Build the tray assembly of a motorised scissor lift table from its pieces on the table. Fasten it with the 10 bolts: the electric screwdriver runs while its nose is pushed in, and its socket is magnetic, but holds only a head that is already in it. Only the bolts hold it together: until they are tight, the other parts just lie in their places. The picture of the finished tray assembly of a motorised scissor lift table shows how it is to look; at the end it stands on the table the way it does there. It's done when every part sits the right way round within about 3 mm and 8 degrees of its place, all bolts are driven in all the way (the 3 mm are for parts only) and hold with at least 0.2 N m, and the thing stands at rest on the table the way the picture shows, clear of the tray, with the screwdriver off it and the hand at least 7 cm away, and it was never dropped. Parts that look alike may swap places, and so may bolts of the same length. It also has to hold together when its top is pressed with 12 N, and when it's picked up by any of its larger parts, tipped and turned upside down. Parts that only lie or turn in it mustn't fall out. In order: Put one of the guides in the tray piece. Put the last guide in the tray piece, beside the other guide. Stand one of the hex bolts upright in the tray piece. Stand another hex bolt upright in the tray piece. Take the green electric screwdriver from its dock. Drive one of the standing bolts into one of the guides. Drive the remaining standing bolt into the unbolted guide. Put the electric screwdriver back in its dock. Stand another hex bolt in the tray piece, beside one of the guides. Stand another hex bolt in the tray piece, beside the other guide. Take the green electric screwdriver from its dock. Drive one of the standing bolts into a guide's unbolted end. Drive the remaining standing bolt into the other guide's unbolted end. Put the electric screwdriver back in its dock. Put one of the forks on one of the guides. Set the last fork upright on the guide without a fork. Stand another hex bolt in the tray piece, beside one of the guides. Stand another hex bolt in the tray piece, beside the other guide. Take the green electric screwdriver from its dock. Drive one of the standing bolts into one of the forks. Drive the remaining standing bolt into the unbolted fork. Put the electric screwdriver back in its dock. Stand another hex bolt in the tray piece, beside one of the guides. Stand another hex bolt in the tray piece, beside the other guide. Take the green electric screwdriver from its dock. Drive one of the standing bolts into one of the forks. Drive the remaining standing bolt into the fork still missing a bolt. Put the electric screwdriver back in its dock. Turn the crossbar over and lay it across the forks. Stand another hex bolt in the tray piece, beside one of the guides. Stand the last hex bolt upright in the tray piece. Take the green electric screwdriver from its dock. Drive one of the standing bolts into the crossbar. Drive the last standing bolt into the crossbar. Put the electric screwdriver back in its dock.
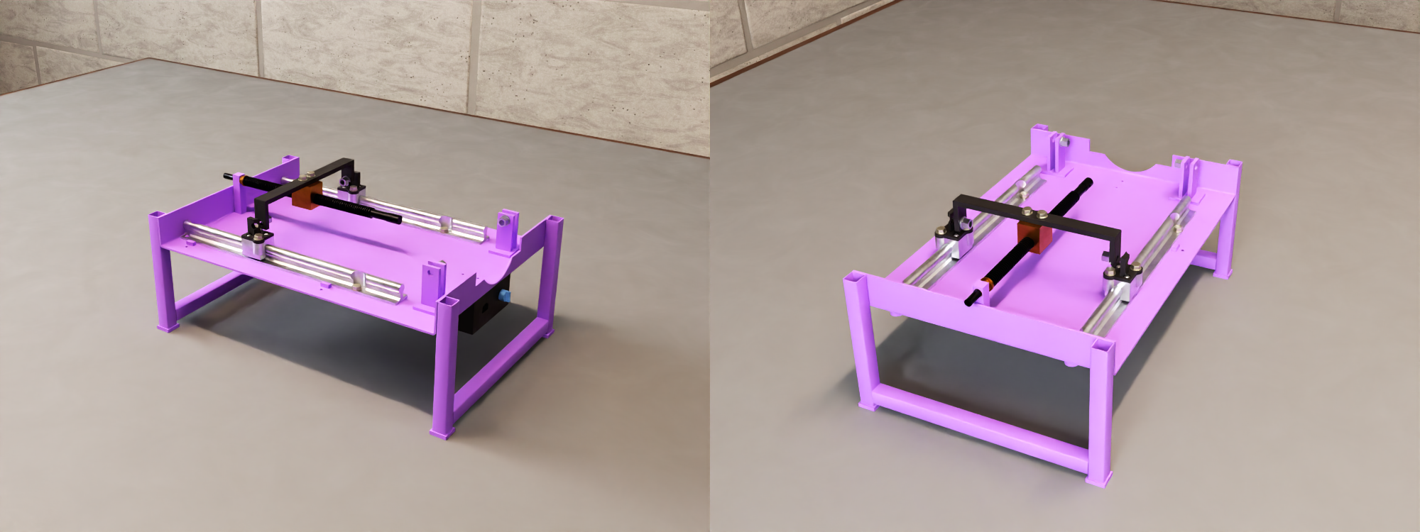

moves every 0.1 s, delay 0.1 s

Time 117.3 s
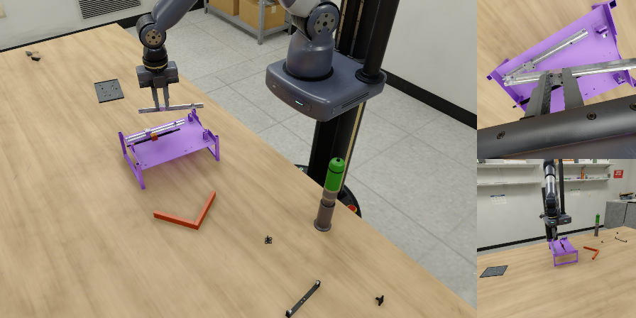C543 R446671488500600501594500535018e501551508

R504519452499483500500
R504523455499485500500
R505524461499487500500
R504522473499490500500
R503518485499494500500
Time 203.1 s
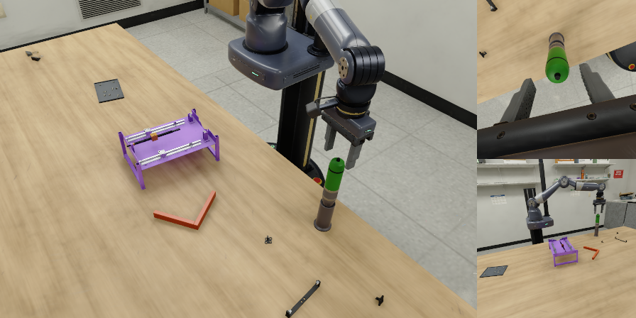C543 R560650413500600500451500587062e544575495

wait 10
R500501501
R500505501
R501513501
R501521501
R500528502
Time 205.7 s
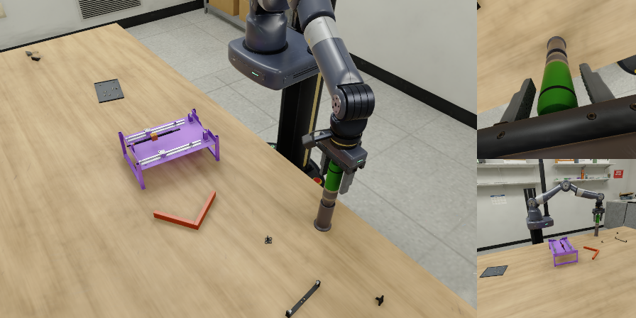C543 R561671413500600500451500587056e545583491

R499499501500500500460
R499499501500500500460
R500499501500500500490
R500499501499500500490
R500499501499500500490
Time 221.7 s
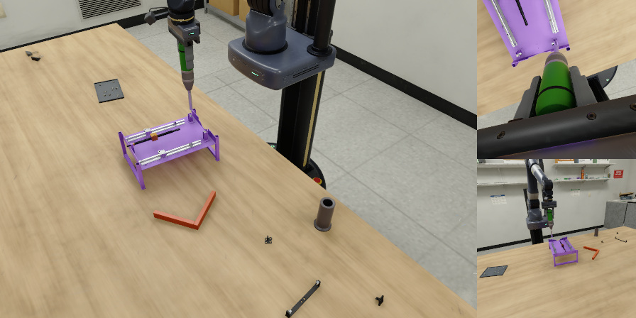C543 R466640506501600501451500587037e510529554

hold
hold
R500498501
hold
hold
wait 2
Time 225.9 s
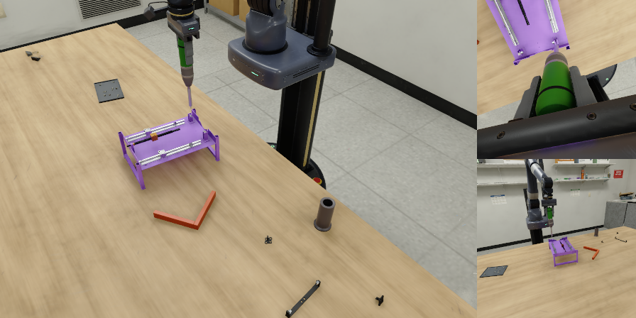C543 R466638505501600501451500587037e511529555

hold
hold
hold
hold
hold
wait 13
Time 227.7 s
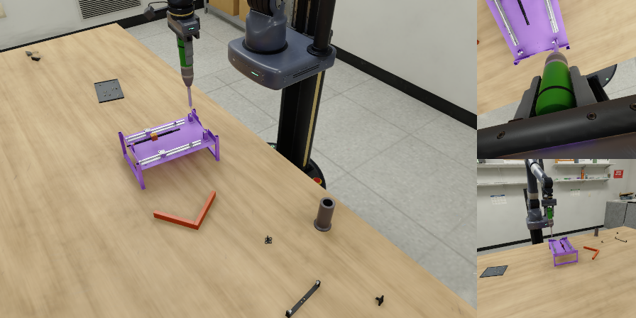C543 R466638505501600501451500587037e510529555

R500499501
R498500500
R494502498
R487506493
R481511490
R477514487
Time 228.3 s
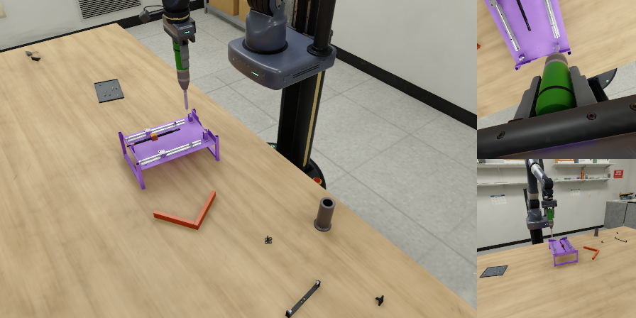C543 R460642502501600501451500587037e505531551

R477514488
R484512492
R492509497
R498505500
R500502501
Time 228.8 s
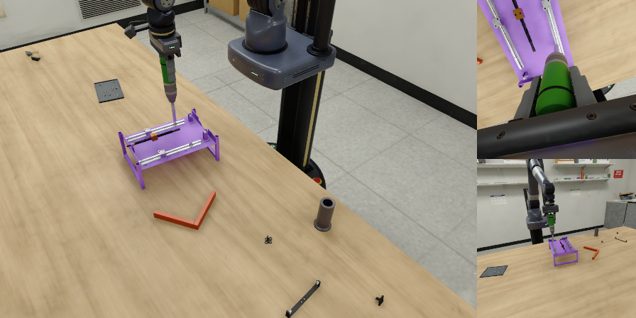C543 R453649498501600501451500587037e498535544

hold
hold
hold
hold
hold
hold
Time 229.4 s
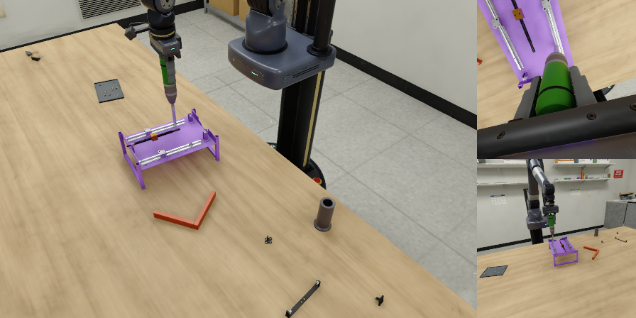C543 R453649498501600501451500587037e498536544

hold
hold
hold
hold
hold
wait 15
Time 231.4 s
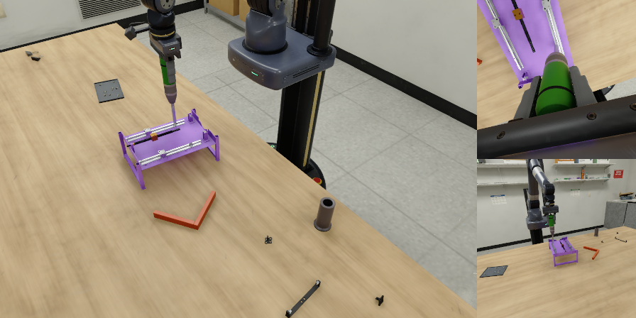C543 R453649498501600501451500587037e498536544

hold
hold
hold
hold
hold
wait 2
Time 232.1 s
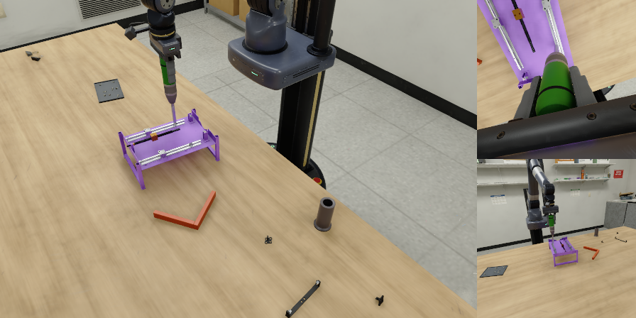C543 R453649498501600501451500587037e498536544

hold
hold
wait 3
R501499501
hold
R501500502
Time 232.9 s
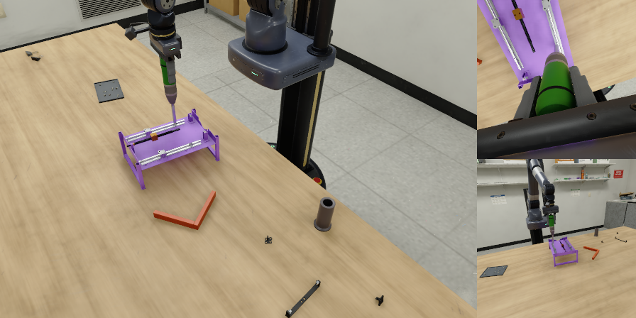C543 R453649498501600501451500587037e498536544

R501501501
R501502501
R500502501
R500502501
R500502501
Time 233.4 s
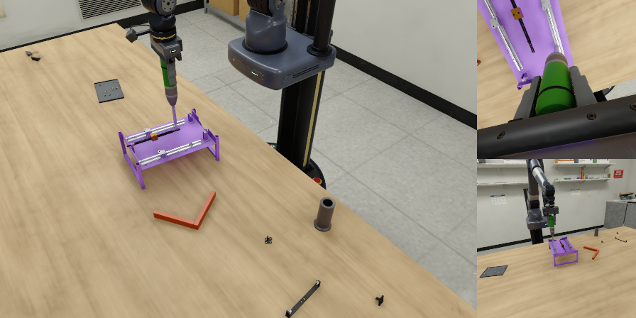C543 R453651498501600501451500587037e497536543

R501502501
R501501501
R500498501
R500498501
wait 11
R501499502
R501500501
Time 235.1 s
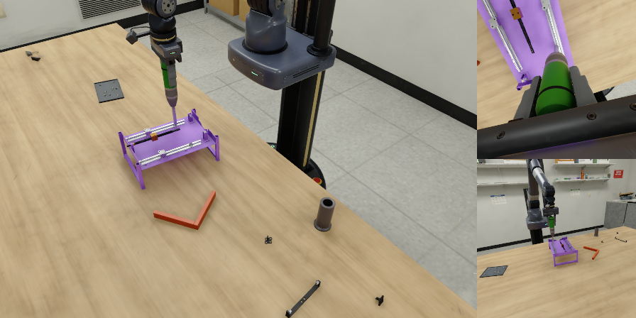C543 R453652498501600501451500587037e497536543

R500501501
R500502501
R500503501
R500503501
hold
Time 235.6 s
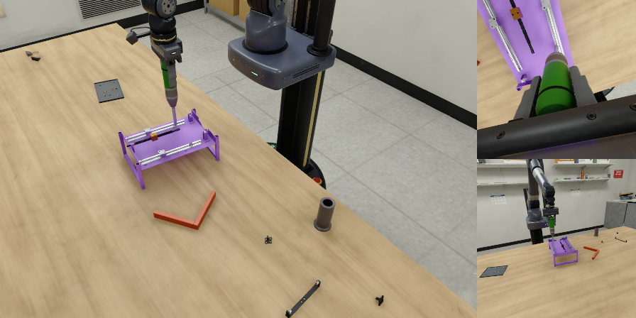C543 R453653499501600501451500587037e496537543

hold
R500502501
hold
R501502501
hold
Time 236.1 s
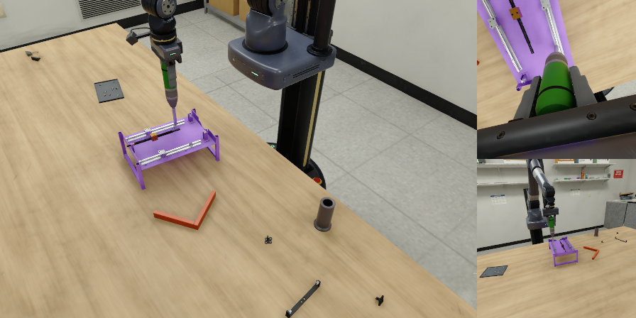C543 R453653499501600501451500587037e496537542

hold
R500502501
hold
R500503501
hold
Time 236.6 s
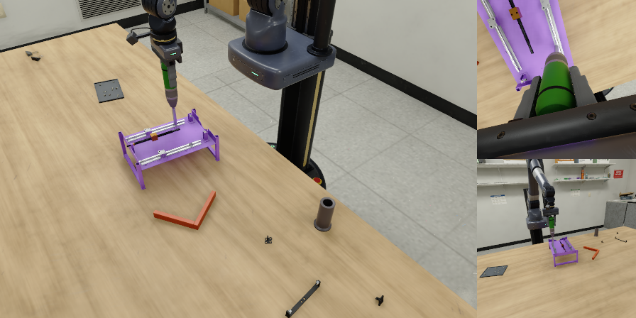C543 R453653499501600501451500587037e496537542

R501503501499500500500
hold
hold
hold
hold
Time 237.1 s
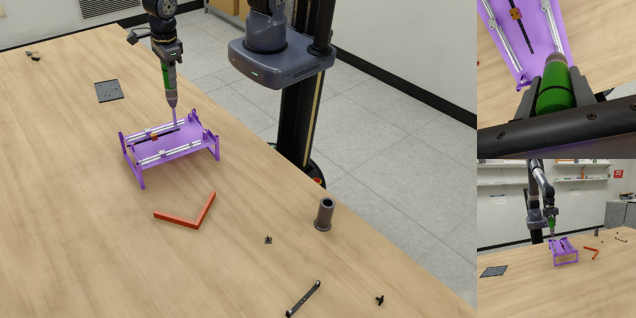C543 R453653499500600500451500587037e496537543

hold
hold
R501503500
hold
hold
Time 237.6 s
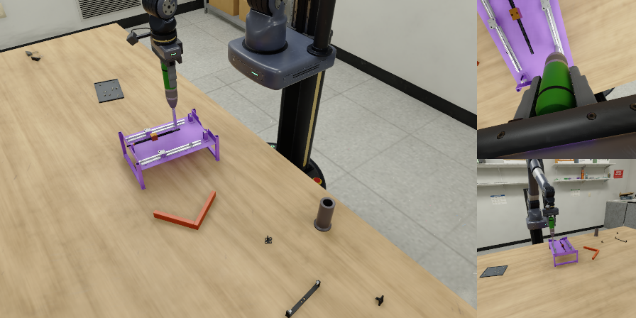C543 R453653499500600501451500587037e496537542

hold
hold
R501503501
hold
hold
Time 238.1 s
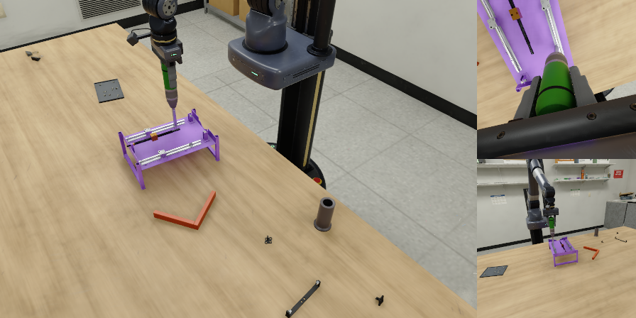C543 R453653499500600501451500587037e496537542

hold
R500503501
hold
hold
hold
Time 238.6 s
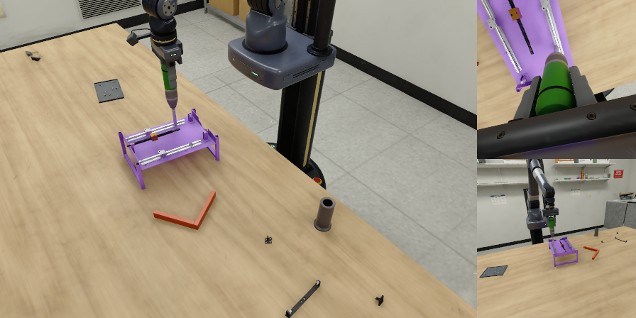C543 R453654499501600500451500587037e496537542

R501503501
hold
hold
hold
hold
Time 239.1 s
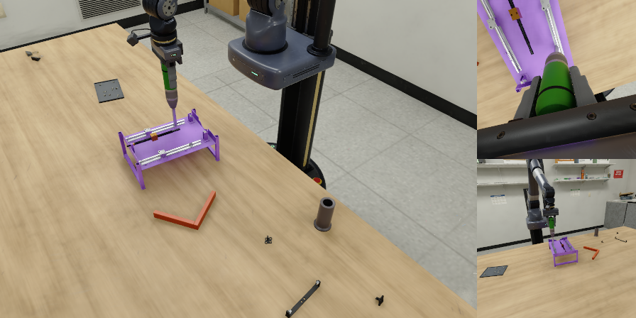C543 R453654499500600500451500587037e496537542

hold
hold
hold
hold
hold
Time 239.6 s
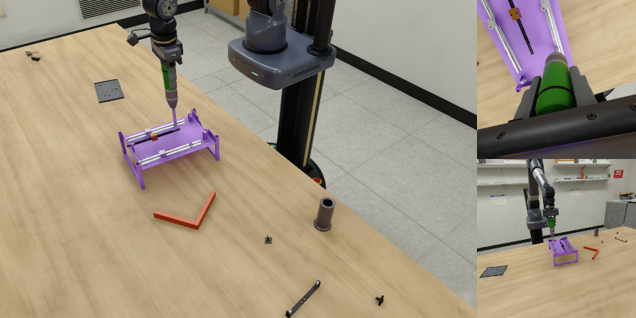C543 R453654499500600500451500587037e496537542

hold
hold
hold
R501503501
hold
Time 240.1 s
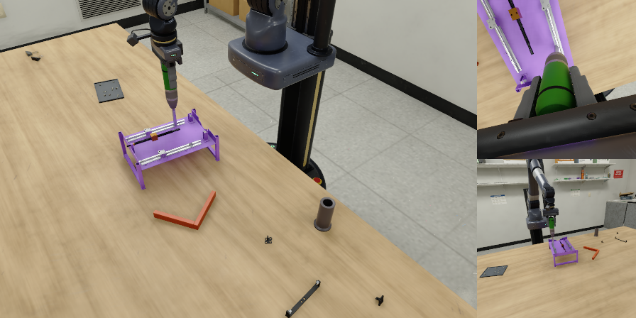C543 R453654499500600500451500587037e496537542

hold
hold
hold
hold
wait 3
R500500501500498500500
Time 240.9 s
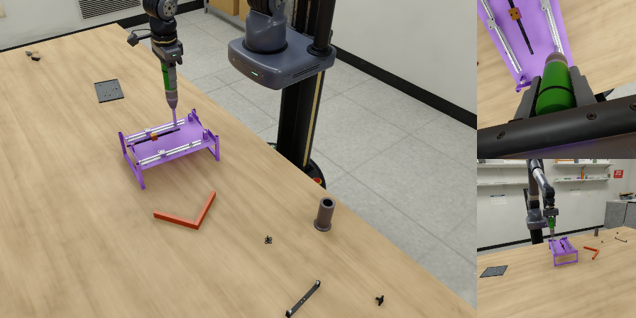C543 R453654499500600500451500587037e496537542

R500497501500495500500
R500495501500496500500
R500494501
hold
hold
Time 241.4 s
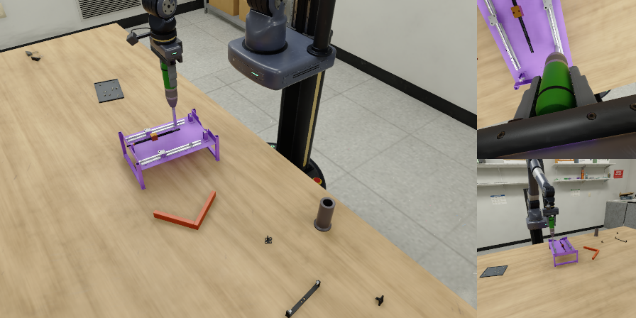C543 R453652499500600500446500584037e497536543

hold
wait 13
R501495501
R501492501
R501488500
R502486499
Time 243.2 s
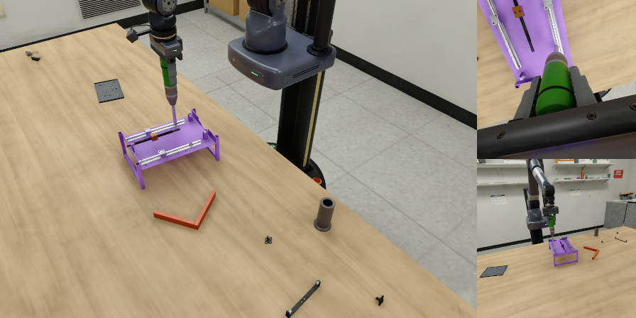C543 R453650499500600500446500584037e498535544

R509487495
R517489490
R527490484
R534491478
R537491475
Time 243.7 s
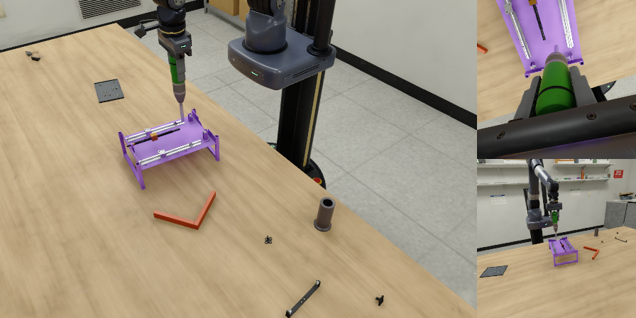C543 R464644491500600501447499584037e505533544

R536491476
R529492482
R520494489
R510496495
hold
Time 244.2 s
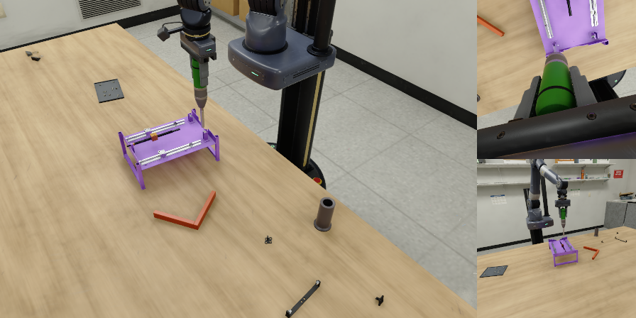C543 R478642482500600501447500584037e510533542

hold
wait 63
R500499501
R501500501
R502502501
R503504501
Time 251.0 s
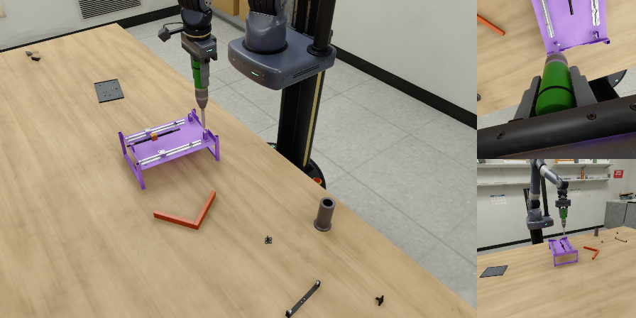C543 R478642482500600501446500584037e510533541

R502504501
R501503501
R500503501
R500503501
R500502502
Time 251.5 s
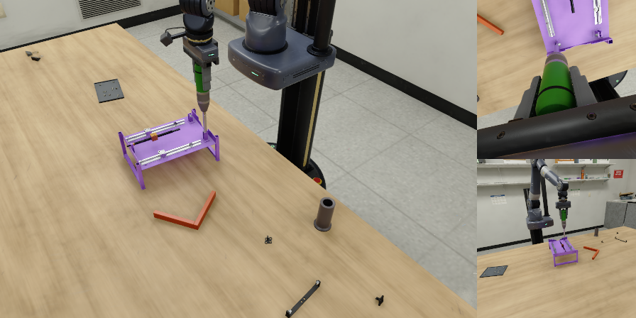C543 R478645482500600501446500584037e509534540

R500503502
R500504502
R500504501
hold
hold
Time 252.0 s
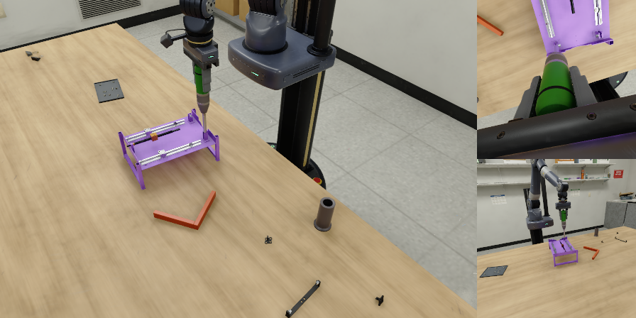C543 R478646482500600500446500584037e509534539

hold
R500502501
hold
hold
hold
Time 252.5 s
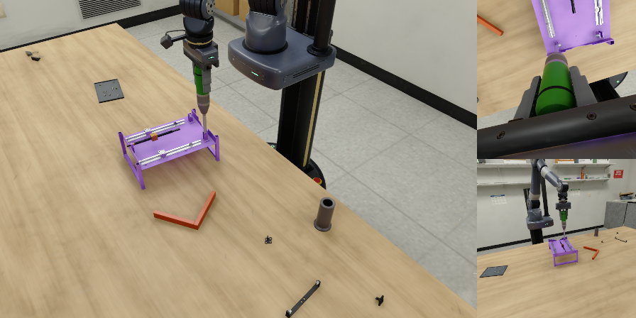C543 R478647481500600500446500584037e509534539

hold
hold
R500501502
hold
R500499502
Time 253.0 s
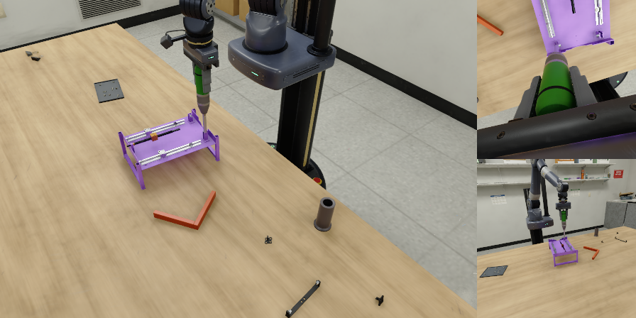C543 R478646482500600500446500584037e509534539

R500496502
R500491501
R500484501
R500480501
R500482501
